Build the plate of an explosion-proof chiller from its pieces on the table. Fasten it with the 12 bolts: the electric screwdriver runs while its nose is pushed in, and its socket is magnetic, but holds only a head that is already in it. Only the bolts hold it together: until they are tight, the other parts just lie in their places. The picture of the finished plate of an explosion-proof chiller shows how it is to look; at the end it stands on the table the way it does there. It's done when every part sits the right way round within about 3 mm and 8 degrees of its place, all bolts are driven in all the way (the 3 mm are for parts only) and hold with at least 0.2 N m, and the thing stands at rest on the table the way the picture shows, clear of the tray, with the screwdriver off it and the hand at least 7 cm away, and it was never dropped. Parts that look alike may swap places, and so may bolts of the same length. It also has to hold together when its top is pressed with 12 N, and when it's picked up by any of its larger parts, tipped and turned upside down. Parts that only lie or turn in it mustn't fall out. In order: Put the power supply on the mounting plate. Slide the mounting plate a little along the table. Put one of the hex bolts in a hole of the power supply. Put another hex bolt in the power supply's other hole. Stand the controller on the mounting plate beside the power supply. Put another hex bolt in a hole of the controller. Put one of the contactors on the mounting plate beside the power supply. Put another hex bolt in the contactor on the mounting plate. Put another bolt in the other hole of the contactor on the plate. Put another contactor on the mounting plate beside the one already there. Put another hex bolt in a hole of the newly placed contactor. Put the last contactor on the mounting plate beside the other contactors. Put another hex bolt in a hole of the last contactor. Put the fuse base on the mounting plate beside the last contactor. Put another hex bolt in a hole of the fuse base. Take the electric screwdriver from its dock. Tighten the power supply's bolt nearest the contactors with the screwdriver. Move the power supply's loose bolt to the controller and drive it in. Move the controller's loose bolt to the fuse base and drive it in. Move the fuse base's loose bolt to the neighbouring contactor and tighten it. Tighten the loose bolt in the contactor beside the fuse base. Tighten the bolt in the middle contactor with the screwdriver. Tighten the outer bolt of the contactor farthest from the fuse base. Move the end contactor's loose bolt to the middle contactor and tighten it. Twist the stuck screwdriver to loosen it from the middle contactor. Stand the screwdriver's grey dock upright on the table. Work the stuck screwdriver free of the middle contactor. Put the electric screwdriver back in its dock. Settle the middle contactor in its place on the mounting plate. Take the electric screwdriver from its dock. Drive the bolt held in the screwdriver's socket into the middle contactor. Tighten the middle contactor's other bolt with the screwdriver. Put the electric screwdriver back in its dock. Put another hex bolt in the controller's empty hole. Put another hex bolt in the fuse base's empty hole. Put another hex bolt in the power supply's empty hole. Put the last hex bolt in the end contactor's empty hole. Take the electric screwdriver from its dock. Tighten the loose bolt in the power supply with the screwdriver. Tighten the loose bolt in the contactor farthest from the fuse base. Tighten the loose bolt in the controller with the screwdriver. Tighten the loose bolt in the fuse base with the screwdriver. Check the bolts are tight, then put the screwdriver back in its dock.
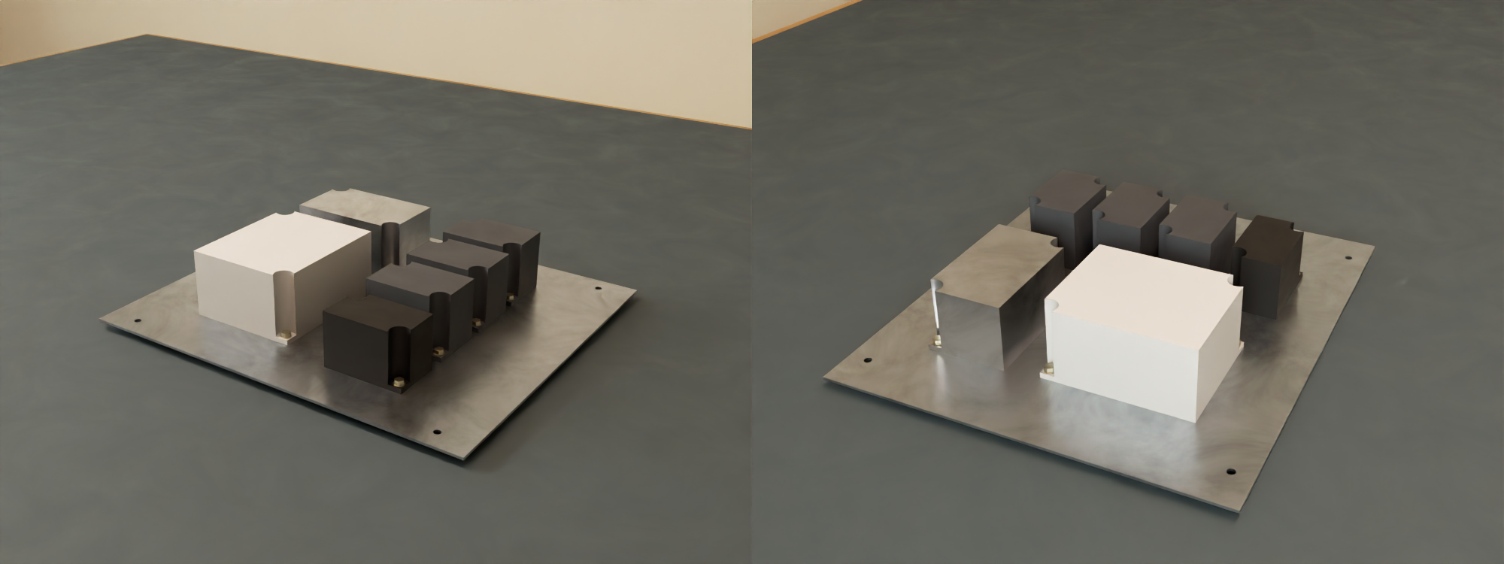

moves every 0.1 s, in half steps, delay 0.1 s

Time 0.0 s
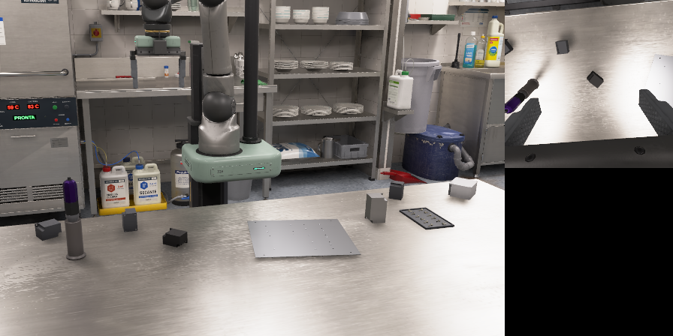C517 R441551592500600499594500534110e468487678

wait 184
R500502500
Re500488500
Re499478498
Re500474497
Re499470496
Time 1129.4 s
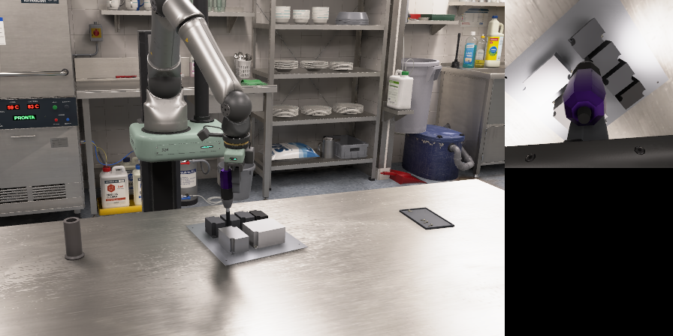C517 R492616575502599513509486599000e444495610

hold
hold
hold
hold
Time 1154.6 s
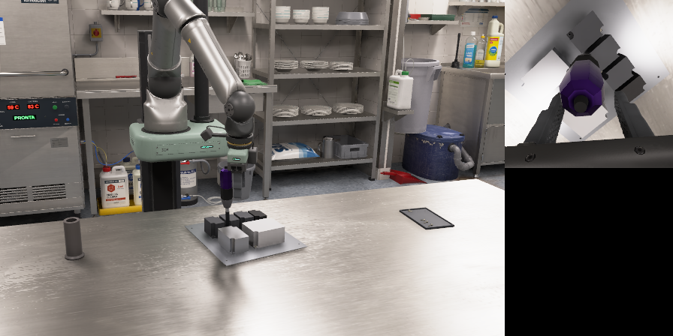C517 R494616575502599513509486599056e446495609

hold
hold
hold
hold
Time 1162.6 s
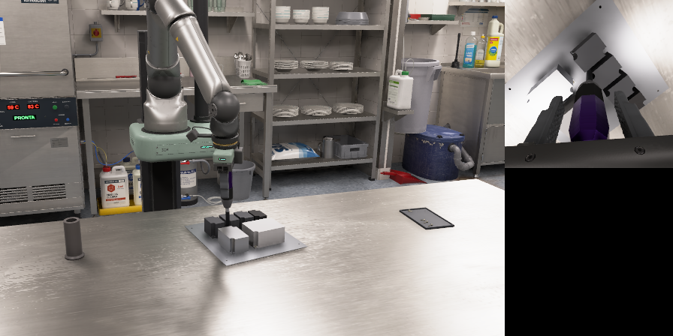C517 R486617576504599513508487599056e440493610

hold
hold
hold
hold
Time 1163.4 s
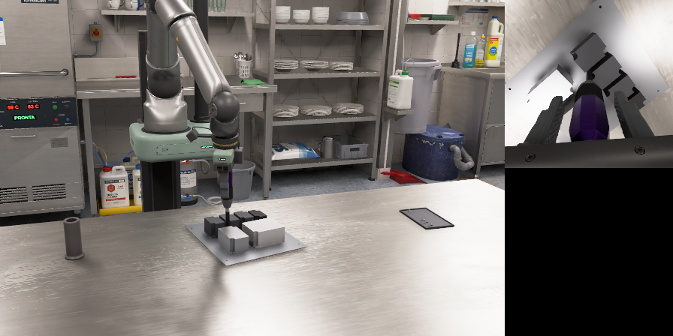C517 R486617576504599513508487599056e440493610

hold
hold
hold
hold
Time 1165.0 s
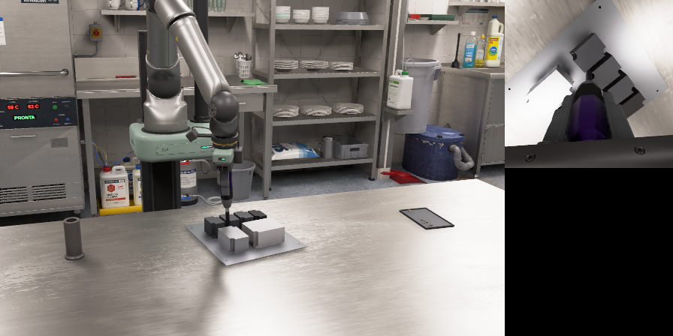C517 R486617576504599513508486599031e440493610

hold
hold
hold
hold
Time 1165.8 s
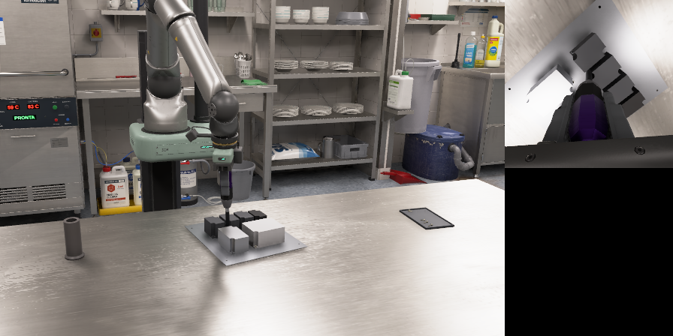C517 R486617576504599513508486599031e440493610

hold
hold
hold
hold
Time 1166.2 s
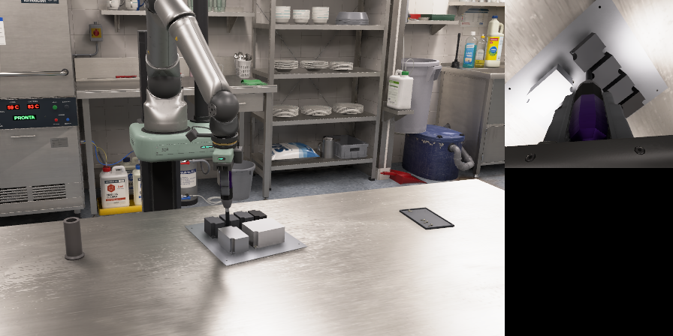C517 R485616576504599513508486599030e440493610

hold
hold
R501502502
R501502502496500501500
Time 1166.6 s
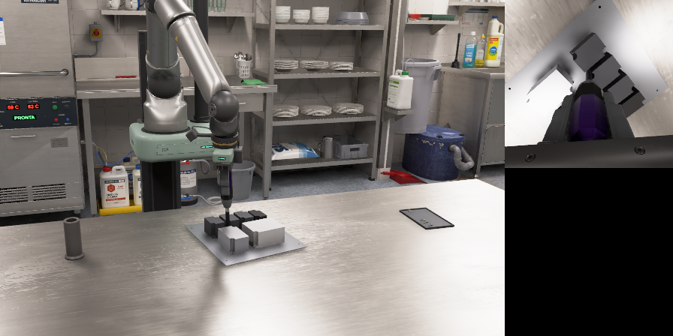C517 R486616576504599513508486599030e440493610

R501502504493500501500
R502502506493500501500
R502502509491500502500
R502502509488500502500
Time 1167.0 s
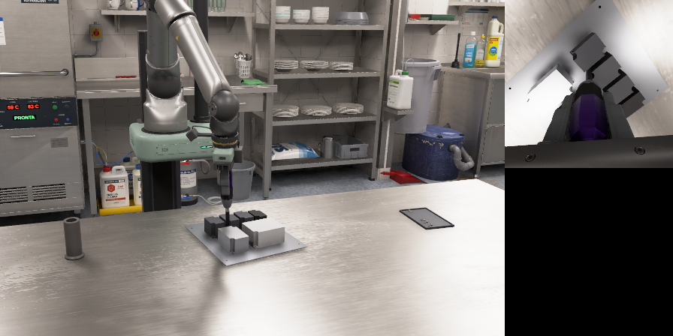C517 R486616576504599512508488599031e440492611

hold
R501502507
hold
hold
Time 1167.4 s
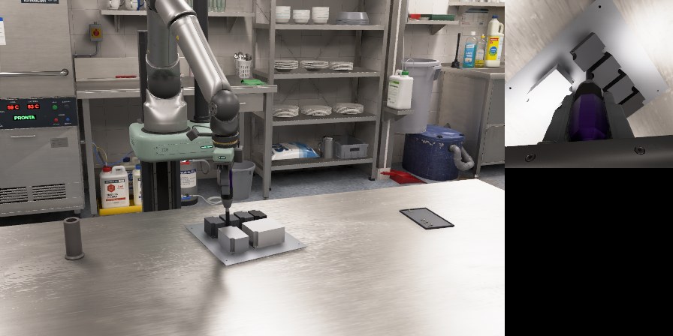C517 R486616576504599512508488599031e440492612

hold
hold
hold
hold
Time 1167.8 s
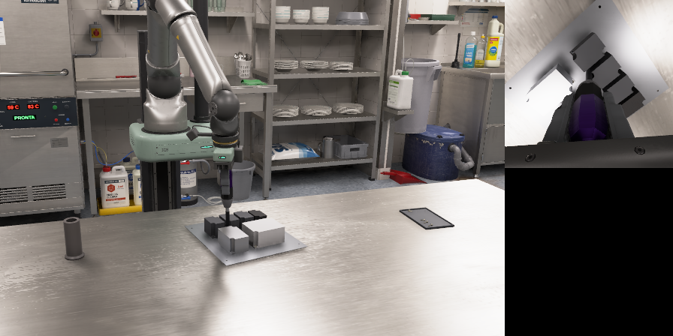C517 R486616576504599511508488599031e440492612

hold
hold
hold
hold
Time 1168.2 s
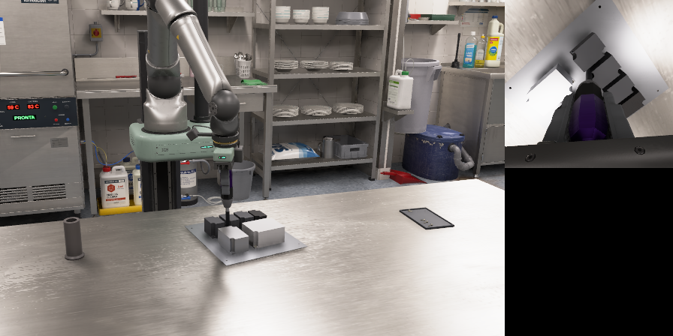C517 R486616576504599511508488599031e440492612

hold
hold
hold
R501502507493500501500
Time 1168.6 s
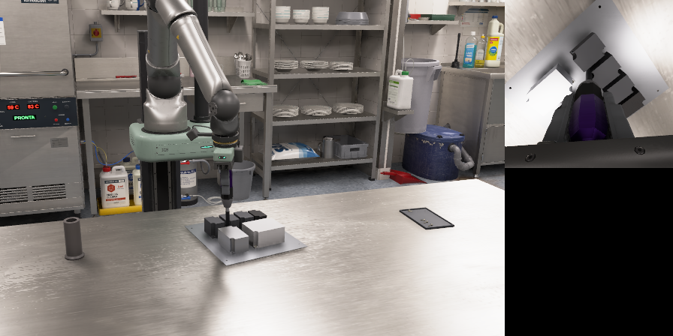C517 R486616576504599511508488599031e440492612

R501502504
R500504503496500501500
R499504498498500501500
R497502497500500500500
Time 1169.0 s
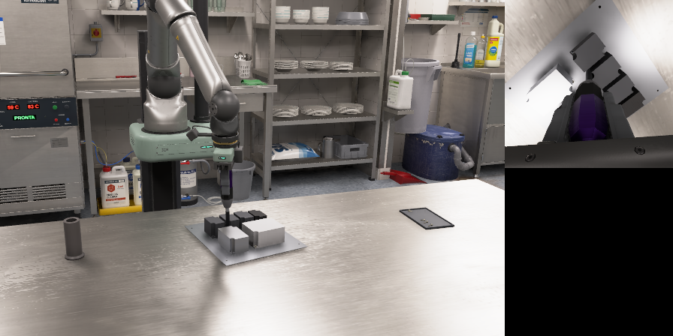C517 R486616576504599512508487599030e440492611

R498502494503500500500
R498504494504500499500
R498504491506500500500
R498504491507500499500
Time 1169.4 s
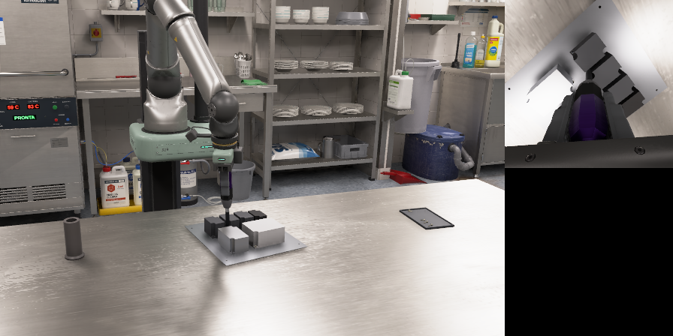C517 R486617575504599514508486599031e439493610

hold
R498504494504502499500
hold
hold
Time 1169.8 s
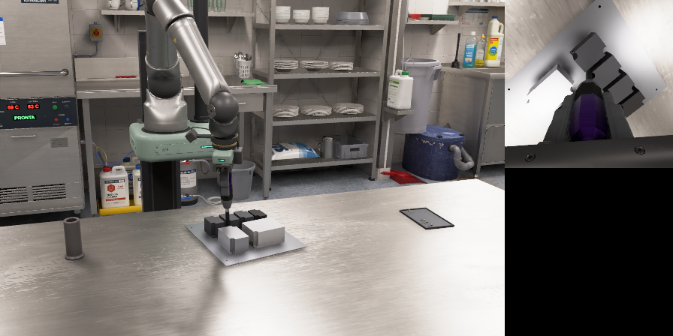C517 R486616575505599516508483598030e439494609

hold
hold
R496506493
R496506493
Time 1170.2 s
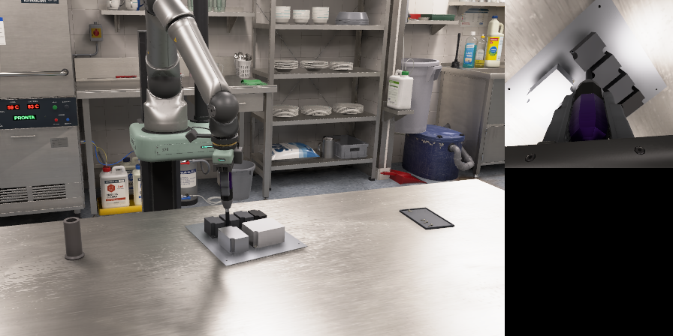C517 R486616575505599516508484598031e439494609

hold
hold
hold
hold
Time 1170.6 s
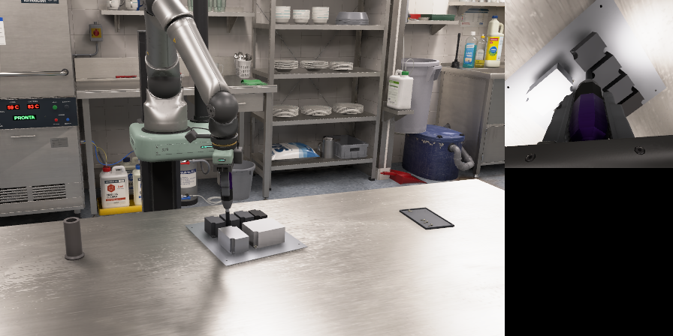C517 R486616575506599516506484598031e439494609

hold
hold
hold
R499502493
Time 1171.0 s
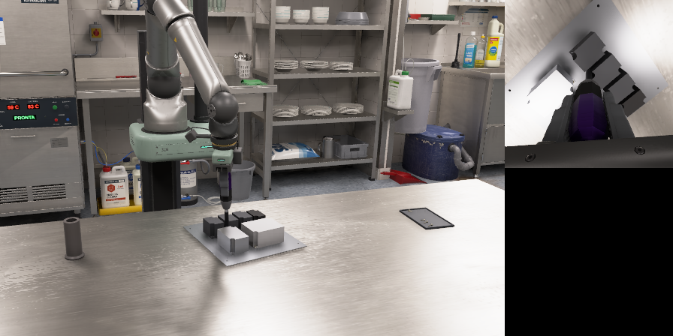C517 R485616575504599515507485599031e439494609

R499508496
R500504497504500499500
R500504497504502499500
R502504499500500500500
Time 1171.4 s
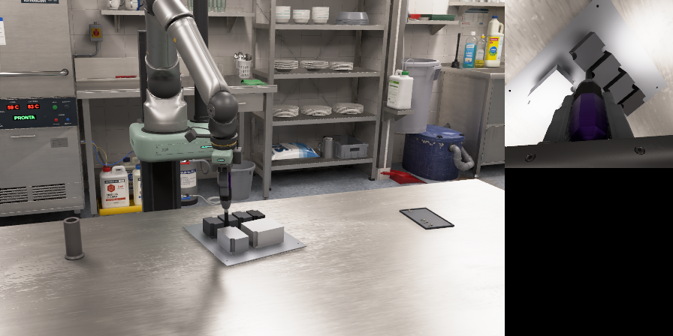C517 R485616574504599516508484598031e439494609

R501504504497500500500
R501504502500500500500
R503504503
R501504504497500500500
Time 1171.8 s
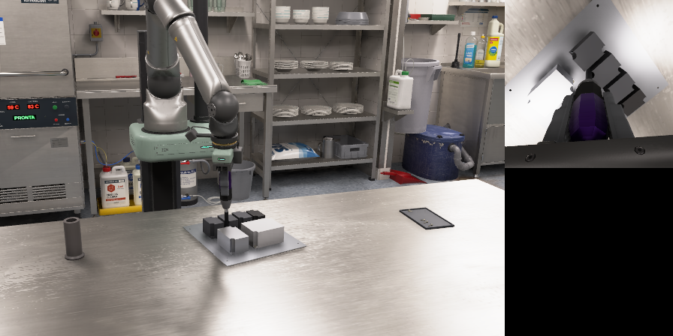C517 R485616575504599514508486599031e440493610

hold
hold
R501506502
hold
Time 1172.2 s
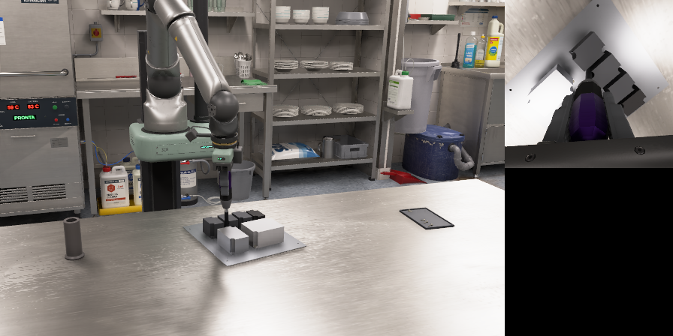C517 R485616575504599513508487599031e440493610

hold
R501502502500502500500
hold
hold
